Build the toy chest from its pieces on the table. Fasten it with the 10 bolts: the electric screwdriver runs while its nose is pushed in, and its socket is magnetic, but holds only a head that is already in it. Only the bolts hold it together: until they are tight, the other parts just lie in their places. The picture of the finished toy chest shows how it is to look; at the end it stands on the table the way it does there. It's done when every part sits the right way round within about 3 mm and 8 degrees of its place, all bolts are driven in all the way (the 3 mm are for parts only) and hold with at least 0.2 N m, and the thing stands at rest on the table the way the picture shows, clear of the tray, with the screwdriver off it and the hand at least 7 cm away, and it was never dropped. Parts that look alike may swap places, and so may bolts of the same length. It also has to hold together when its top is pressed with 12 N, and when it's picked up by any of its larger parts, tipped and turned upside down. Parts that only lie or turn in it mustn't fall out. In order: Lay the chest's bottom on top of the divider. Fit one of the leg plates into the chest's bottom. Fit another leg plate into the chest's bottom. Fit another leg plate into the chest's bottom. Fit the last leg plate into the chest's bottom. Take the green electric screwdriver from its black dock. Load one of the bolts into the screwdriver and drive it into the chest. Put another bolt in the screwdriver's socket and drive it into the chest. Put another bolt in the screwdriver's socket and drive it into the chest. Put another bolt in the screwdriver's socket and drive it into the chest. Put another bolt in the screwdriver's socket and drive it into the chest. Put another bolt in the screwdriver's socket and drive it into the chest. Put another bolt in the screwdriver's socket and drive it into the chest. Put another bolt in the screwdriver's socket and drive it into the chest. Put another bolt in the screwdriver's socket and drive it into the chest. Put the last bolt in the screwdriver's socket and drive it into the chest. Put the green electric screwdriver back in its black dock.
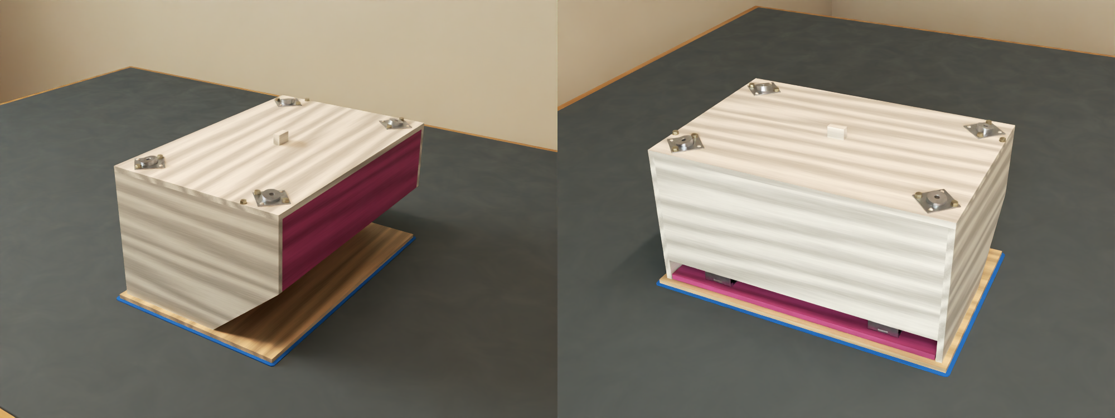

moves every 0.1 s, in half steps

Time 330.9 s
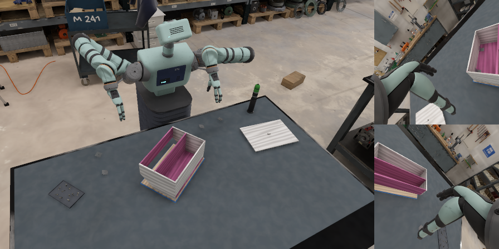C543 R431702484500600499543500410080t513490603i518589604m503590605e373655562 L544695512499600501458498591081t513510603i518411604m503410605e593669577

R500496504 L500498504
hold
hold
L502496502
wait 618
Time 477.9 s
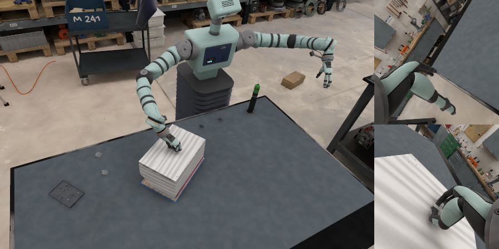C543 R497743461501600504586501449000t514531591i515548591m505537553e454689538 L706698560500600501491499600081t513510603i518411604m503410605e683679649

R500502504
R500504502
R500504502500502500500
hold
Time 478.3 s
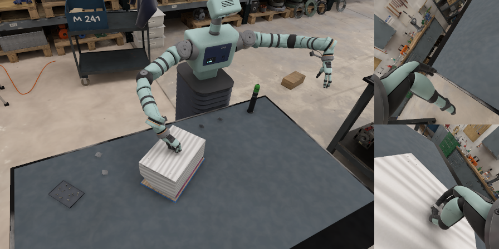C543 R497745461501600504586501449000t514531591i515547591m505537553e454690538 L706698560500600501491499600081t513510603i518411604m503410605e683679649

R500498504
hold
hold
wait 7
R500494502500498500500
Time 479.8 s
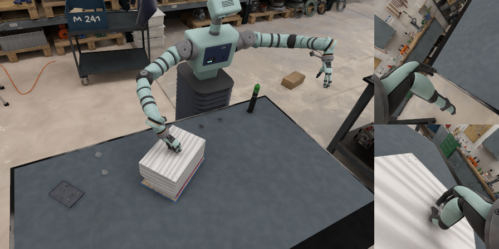C543 R497745461501600504587501450000t514531591i515547591m505537553e454690538 L706698560500600501491499600081t513510603i518411604m503410605e683679649

R498498504
R498496504500498500500
R498496502
hold
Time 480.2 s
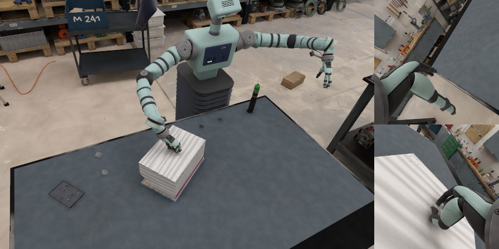C543 R497745461501600504587501451000t515531591i515547591m505537553e455690538 L706698560500600501491499600081t513510603i518411604m503410605e683679649

R500498500
hold
R500498502
R500498504i503486490
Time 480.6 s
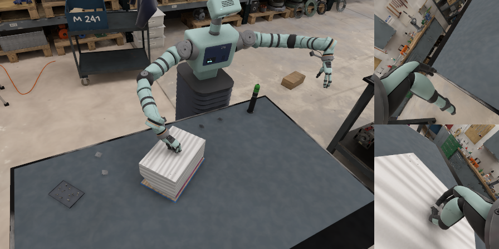C543 R497746461501600504587501451000t514531591i516547591m505537553e455691537 L706698560500600501491499600081t513510603i518411604m503410605e683679649

R500498506500498500500
R498500506t503515490i503488492
Ri502488493
R496502502t503515491
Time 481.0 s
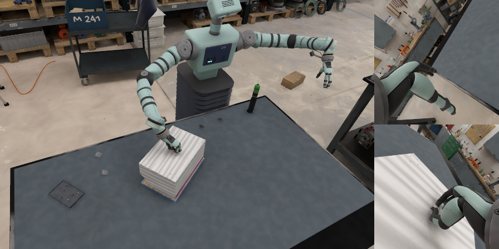C543 R497745461501600504588501452000t514533590i516545590m505538553e455691537 L706698560500600501491499600081t513510603i518411604m503410605e683679649

R496504502500498500500
R498504502
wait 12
Rt501508496i501494497
Rt500501500i500499500
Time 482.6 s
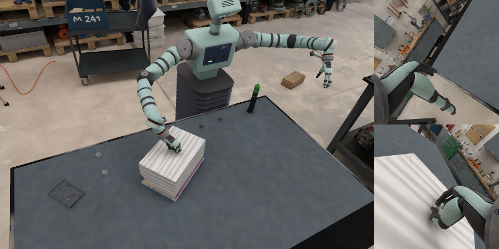C543 R497745461501600504588501452000t515533590i516545590m505538553e455691537 L706698560500600501491499600081t513510603i518411604m503410605e683679649

Rt500499500i500501500
R498502504t500498500i500502500
R498496502t500499500i500501500
R498492502t500499500i500501500
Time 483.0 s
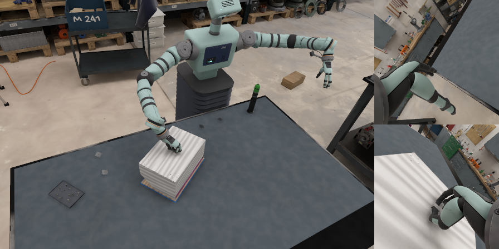C543 R497746461501600504588501453000t515532590i517547590m505538553e455691537 L706698560500600501491499600081t513510603i518411604m503410605e683679649

R498488504t500494500i499505500m500500501
R498480504t500491501i499510501m500499504
R498472500i498509501m500500505
R496462496m500500505
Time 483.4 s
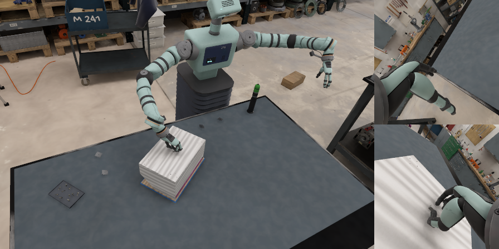C543 R497742461501600504588501453009t515525591i516555591m505537556e455689537 L706698560500600501491499600081t513510603i518411604m503410605e683679649

R494460492t500498500m500500505
R494468490m500499504
R498480492
Rm500500502
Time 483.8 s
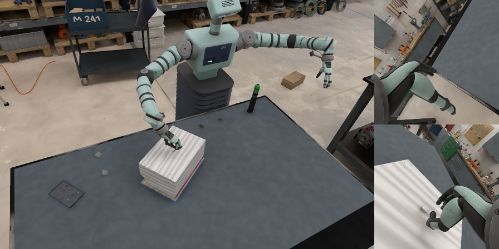C543 R496736459501600504588501453011t515523591i514557591m505536561e456687536 L706698560500600501491499600081t513510603i518411604m503410605e683679649

hold
hold
R498496502
hold
hold
R500498502
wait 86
R500496504
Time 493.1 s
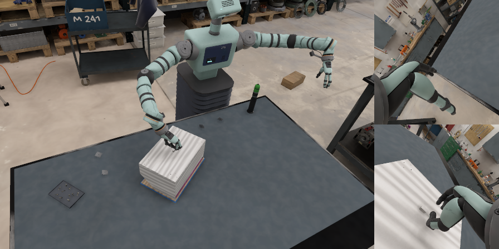C543 R496736459501600504588501453012t515522591i514557591m505537562e456687536 L706698560500600501491499600081t513510603i518411604m503410605e683679649

R504490506500504500500
R508482508498506500500
R514470514498512500500
R522458520498518500500
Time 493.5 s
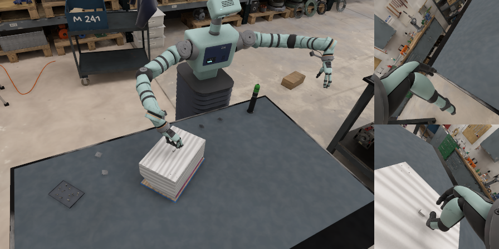C543 R498733460501600503585501448012t515522591i514557591m505537562e453684538 L706698560500600501491499600081t513510603i518411604m503410605e683679649

R528446521496522500500e480456514
R532442521496522500500
R530446521498520500500
R526456517498518500500
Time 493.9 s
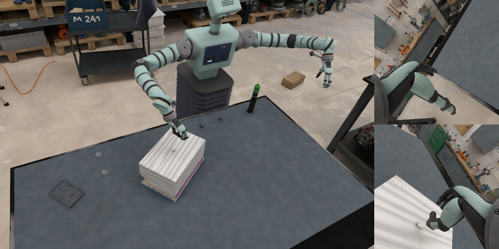C543 R505722464500600500576500435012t515522591i514557591m505537562e449675541 L706698560500600501491499600081t513510603i518411604m503410605e683679649

R516470512498514500500
R508480506500508500500
hold
hold
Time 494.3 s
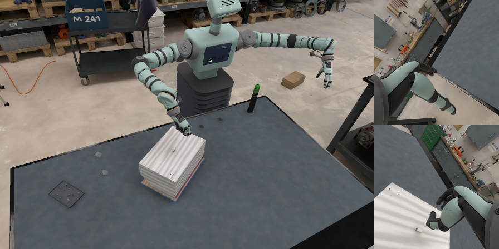C543 R507717465500600500571500429012t515522591i514557591m505537562e449672542 L706698560500600501491499600081t513510603i518411604m503410605e683679649

hold
hold
R500496504
hold
B500495500
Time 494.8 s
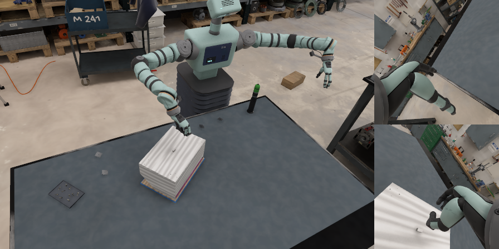C543 R507717465500600500571500430012t515522591i514557591m505537562e449672542 L706698560500600501491499600081t513510603i518411604m503410605e683679649

B500485500
B500474500
B500463500
B500453500
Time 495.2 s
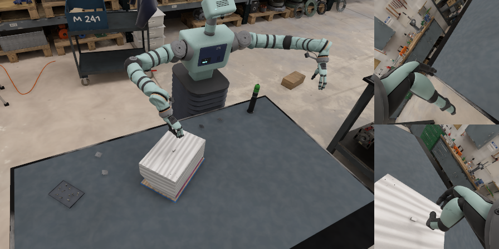C543 R496717460500600500571500430012t515522591i514557591m505537562e439672537 L694699554499600501491499600081t513510603i518411604m503410605e674679644

B500445500
B500440499
B500438499
B500437500
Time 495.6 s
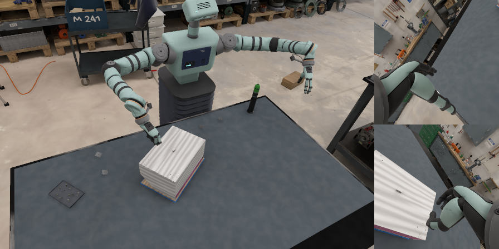C543 R471717448500600500571500429012t515522591i514557591m505537562e416672527 L669698542500600501491499600081t513510603i518411604m503410605e650679633

B500438500
B500442500
B500449500
L504500504500500500500 B500457499
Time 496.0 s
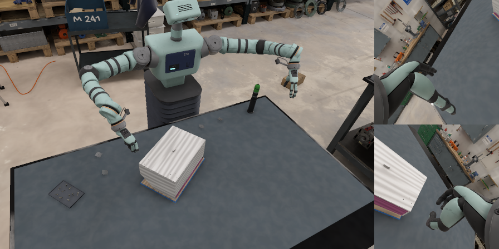C543 R450718439501600500571500429012t515522591i514557591m505537562e393672516 L649698533500600501491499600081t513510603i518411604m503410605e627679623

B500468499
L508502508 B500479500
B500491500
R506494506
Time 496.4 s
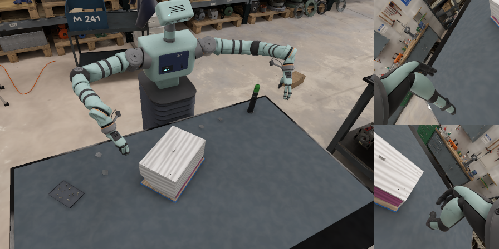C543 R441717435500600500571500429012t515522591i514557591m505537562e384672511 L640698528500600501491499600081t513510603i518411604m503410605e618679618

hold
hold
hold
hold
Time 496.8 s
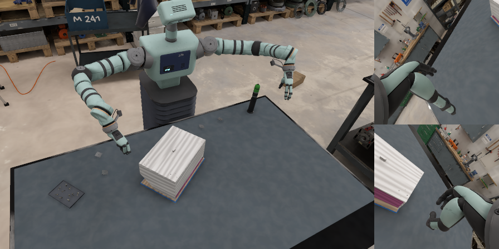C543 R442717435500600500571500429012t515522591i514557591m505537562e384672512 L641698529500600501491499600081t513510603i518411604m503410605e618679618

hold
hold
hold
hold
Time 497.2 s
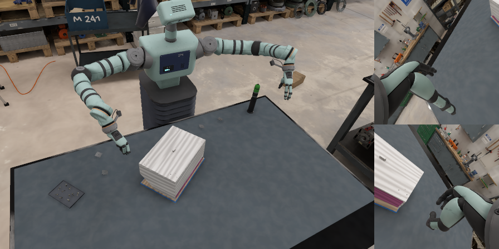C543 R442717435500600500571500429012t515522591i514557591m505537562e384672512 L641698529500600501491499600081t513510603i518411604m503410605e618679618

hold
hold
Li499500500m500508500
Li497500500m500529494
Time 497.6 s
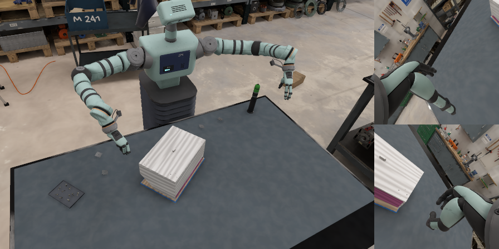C543 R442717435500600500571500429012t515522591i514557591m505537562e384672512 L641698529500600501491499600081t513510603i517411604m503415605e618679618

Li496500500m501547476
Li496500500m501543464
Lm503525467
hold
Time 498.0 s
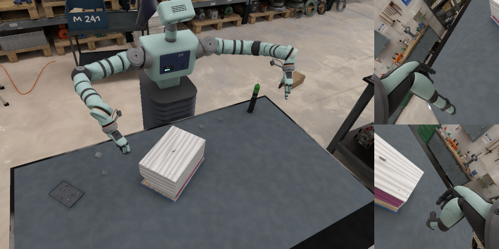C543 R442717435500600500571500429012t515522591i514557591m505537562e384672512 L641698529500600501491499600061t513510603i513412604m505463570e618679618

Lm500502492
Lm500501495
Lm500500496
hold
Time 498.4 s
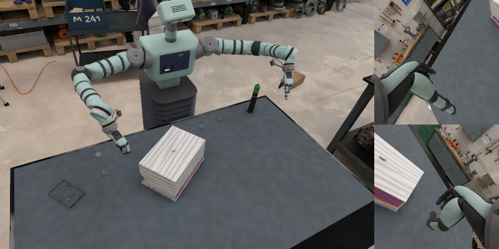C543 R442717435500600500571500429012t515522591i514557591m505537562e384672512 L641698529500600501491499600060t513511603i513412604m505464563e618679618

hold
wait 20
Le500512492
Le500530484
Le497542476
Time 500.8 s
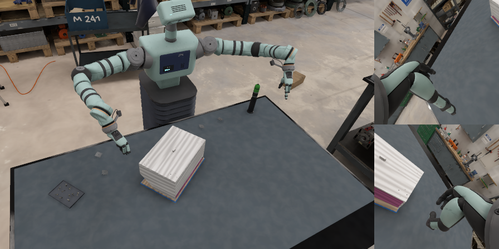C543 R442717435500600500571500429012t515522591i514557591m505537562e384672512 L641698529500600501491499600060t513511603i513412604m505464562e618682617

Le495542474
hold
hold
hold
hold
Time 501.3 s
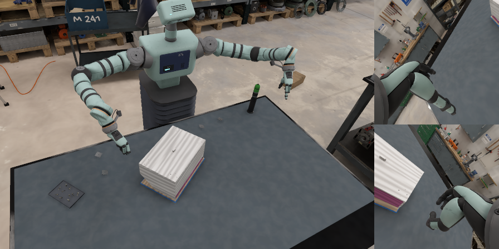C543 R442717435500600500571500429012t515522591i514557591m505537562e384672512 L641698529500600501491499600060t513511603i513412604m505464562e618687614

hold
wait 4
L496498504t500499500i500499500
L492506506500502500500e500512500
L484516510500504500500t500498501i500501501
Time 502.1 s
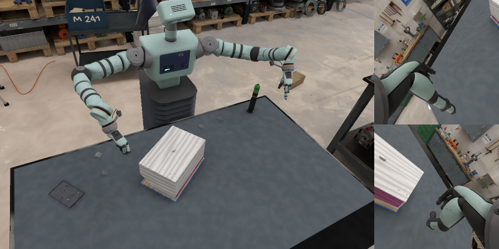C543 R442717435500600500571500429012t515522591i514557591m505537562e384672512 L640699529500600501492499600060t513510603i513412604m505464562e618688615

L472530515500508500500
L460540523500512500500t500496501i500503501
L449556531500514500500t500494501
L441564537500516500500t500489502i500507502m500500499
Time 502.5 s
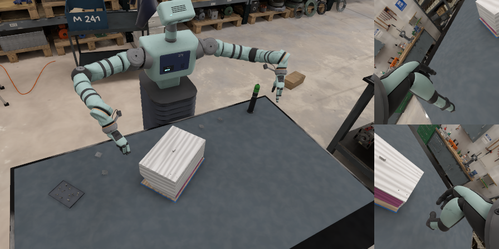C543 R442717435500600500571500429012t515522591i514557591m505537562e384672512 L632709534501600501500499600054t513506604i513415605m505464562e617693623

L439570537500518502500t500480502i500517503m500500497e483550544
L439574535500518502500t500481501i500517502
L439574537502520502500t501476499i501523501m500500497
L439572539502520502500t501486498i501513499m500500497
